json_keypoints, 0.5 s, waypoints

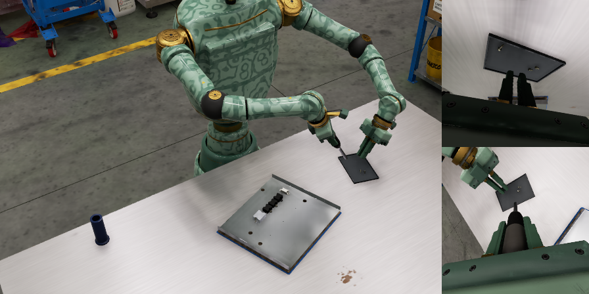R 537 100 203, 0 52 -86, 86 -44 -26, 29. L 529 257 51, -1 -53 -85, 99 -11 5, 9. Base. Camera 1606 -897 1380, -68 36 -64, 51 86 -5
{"right": {"points": [536.0, 37.9, 306.2, 515.3, 110.8, 210.0, 557.7, 89.0, 197.0]}, "left": {"points": [530.8, 320.3, 152.4, 543.7, 255.2, 51.3, 514.5, 258.5, 49.7]}, "base": [0.0, 0.0, 0.000]}

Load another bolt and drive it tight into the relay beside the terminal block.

{"right": {"points": [534.3, -42.3, 325.4, 525.9, -8.0, 210.3, 543.3, -18.2, 207.8]}, "left": {"points": [502.4, 287.7, 165.1, 515.4, 279.3, 45.2, 488.6, 292.0, 45.0]}, "base": [0.0, 0.1, 0.000]}
